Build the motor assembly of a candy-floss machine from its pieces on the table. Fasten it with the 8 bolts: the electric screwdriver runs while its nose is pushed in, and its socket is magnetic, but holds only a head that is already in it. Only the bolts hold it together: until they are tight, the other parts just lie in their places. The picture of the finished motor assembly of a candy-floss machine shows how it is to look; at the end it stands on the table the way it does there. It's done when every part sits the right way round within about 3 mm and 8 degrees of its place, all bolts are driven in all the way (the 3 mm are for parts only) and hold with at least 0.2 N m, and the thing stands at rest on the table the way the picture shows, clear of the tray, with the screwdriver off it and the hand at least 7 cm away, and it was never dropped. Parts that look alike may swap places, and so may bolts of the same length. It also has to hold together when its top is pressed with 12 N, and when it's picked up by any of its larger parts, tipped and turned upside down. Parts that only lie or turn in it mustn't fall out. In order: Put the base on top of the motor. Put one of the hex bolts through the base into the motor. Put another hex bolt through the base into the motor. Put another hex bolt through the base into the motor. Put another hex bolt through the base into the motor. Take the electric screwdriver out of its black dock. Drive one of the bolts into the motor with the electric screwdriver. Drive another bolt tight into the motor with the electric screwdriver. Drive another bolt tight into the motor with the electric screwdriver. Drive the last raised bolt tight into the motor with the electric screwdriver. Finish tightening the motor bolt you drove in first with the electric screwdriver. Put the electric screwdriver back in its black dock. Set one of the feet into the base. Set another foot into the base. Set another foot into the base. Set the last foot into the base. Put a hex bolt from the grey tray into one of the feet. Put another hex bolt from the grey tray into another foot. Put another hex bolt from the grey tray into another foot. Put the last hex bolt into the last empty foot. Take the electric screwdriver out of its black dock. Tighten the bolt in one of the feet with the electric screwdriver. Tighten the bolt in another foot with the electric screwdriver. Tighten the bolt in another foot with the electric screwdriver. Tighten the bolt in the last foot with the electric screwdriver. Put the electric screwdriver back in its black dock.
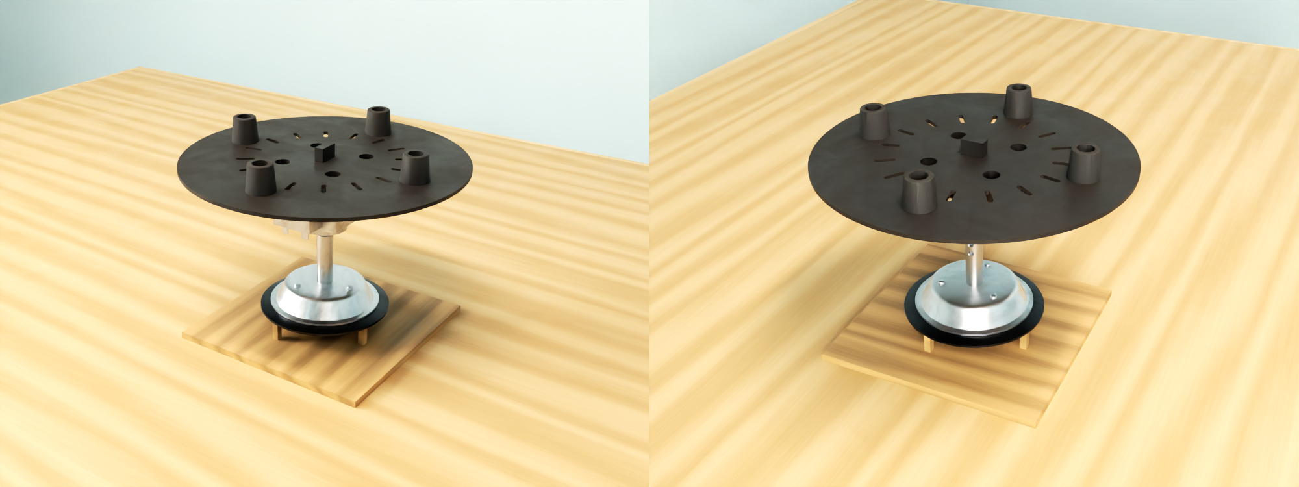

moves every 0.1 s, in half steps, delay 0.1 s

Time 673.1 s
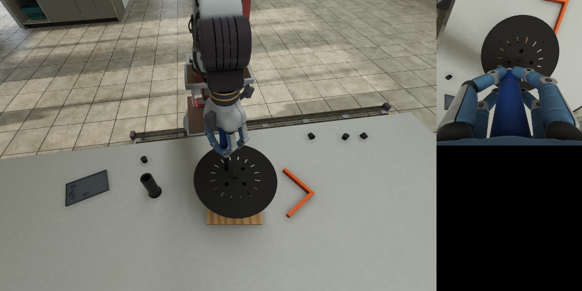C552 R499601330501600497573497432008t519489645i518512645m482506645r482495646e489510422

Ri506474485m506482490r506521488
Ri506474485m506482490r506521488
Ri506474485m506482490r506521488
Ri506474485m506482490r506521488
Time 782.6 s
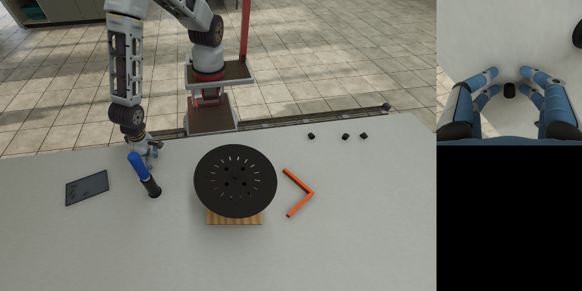C552 R423665364495600501479500402035t518475647i518525647m482526646r482474647e449525413

R501502498t500510500i500490500m500490500r500510500
Rt500506500i500493500m500490500r500505500
Rt500505500i500495500m500495500r500506500
Rt500502499i500498499m500499499r500503499
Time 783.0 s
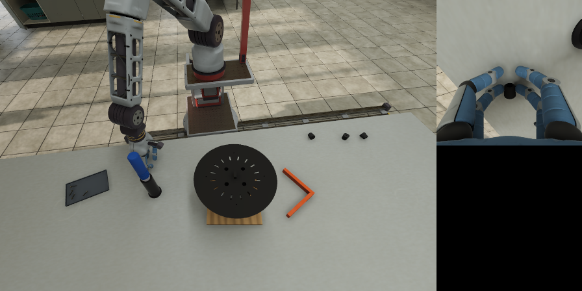C552 R423665364495600501479500402017t518484647i518517647m482517647r482482647e449526413

Rt500504498i500494498m500494497r500508497
Rt500505498i500493497m500491497r500510496
Rr500509497
hold
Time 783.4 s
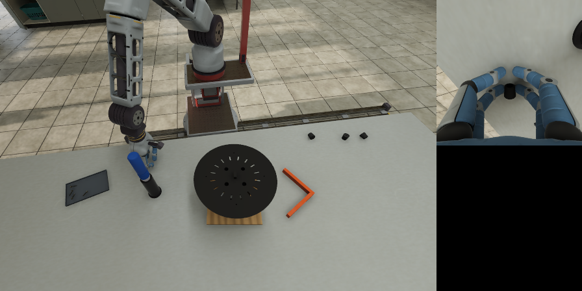C552 R423665364495600501479500402006t518489645i518511644m482517646r482484646e449526413

Rm500492497
hold
hold
hold
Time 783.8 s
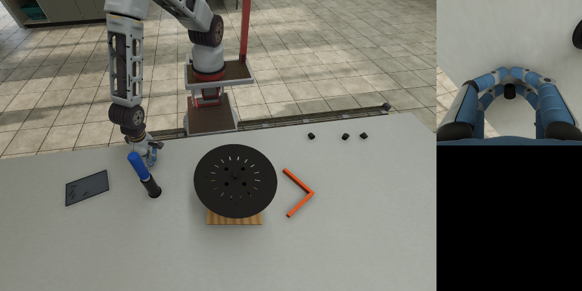C552 R423665364495600501479500402003t518490645i518509644m482517646r482484647e449526413

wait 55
R500496500
R500482500
R501466498502500497500
R504450497508502486500
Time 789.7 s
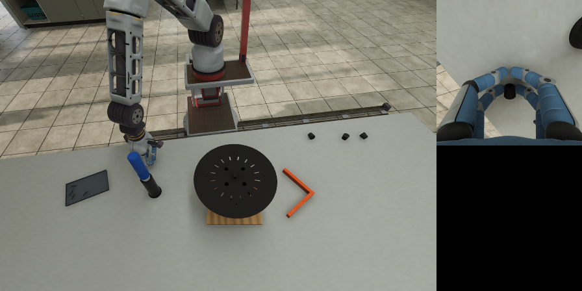C552 R423662364496600502479501402003t518490645i518509644m482517646r482484647e449524414

R509438496515504474500
R525426491516504463500
R543420485516504456500
R557418484514504455500
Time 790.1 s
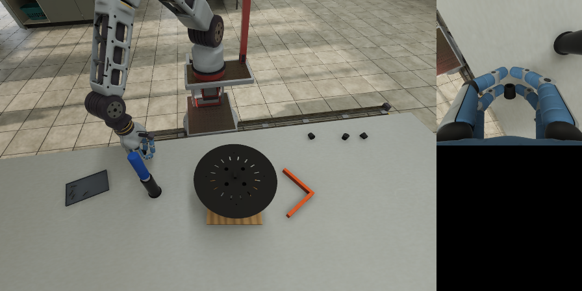C552 R429646362521597512478517404003t518491645i518509644m482517646r482484647e448522417

R568424485510504453500
R574430482506504453500
R578438480501504453500
R583444478499504453500
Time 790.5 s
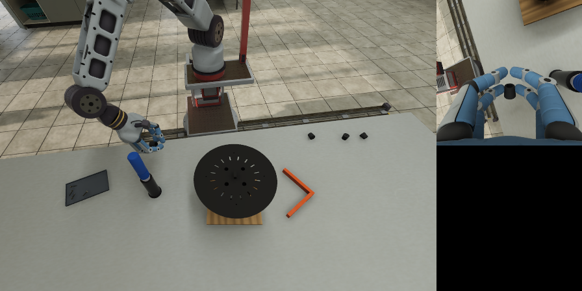C552 R445630358552584515483528405003t518491645i518509644m482517646r482484647e448522417

R586450477496506454500
R590454479492506452500
R593458481488506452500
R596464480485508453500
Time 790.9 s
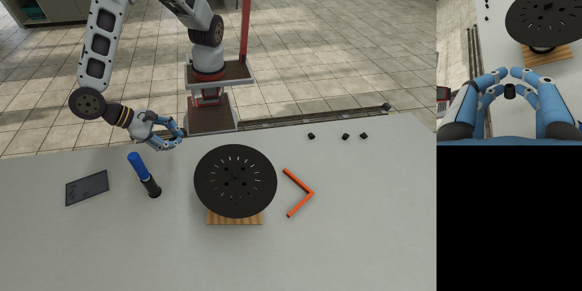C552 R465619354577563509489527404003t518491645i518509644m482517646r482484647e449522416

R598470481481512453500
R598478481476514450500
R598484481471516449500
R595492482468518450500
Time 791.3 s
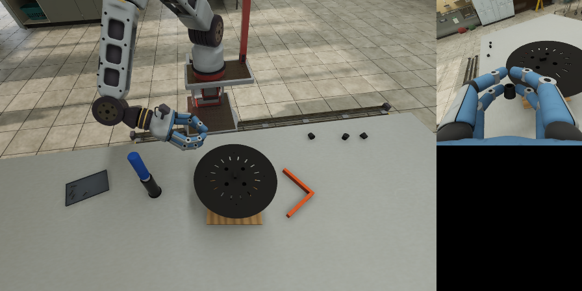C552 R487613349594532493488514402003t518491645i518509644m482517646r482484647e452523413

R587500484470520456500
R572512486475518467500
R555522487484512480500
R537530491492506489500
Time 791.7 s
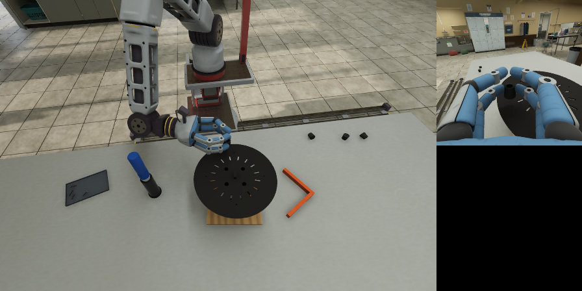C552 R503614346597506478478501402003t518491645i518509644m482517646r482484647e457529406

R522528494497502496500
R508516498
hold
hold
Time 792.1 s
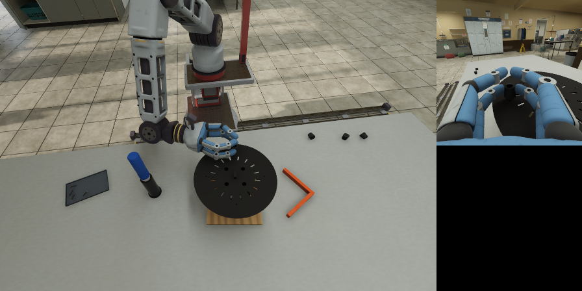C552 R505617345597504477477500403003t518491645i518509644m482517646r482484647e458533403

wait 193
R500508500
R500516500497500496500
R498518499498500495500
R498516499
